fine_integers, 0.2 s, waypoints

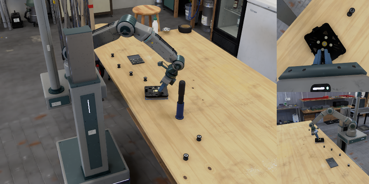R -189 -454 57, 33 30 -90, 68 -73 1, 11. Base. Camera -1564 210 1006, 79 -30 -54, -36 -93 -1
-18909,-45401,5681,-27116,-10632,-6343,1070,0,0,0

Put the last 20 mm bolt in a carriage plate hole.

-18874,-45537,5614,-27116,-10633,-6344,0,-6,-12,0
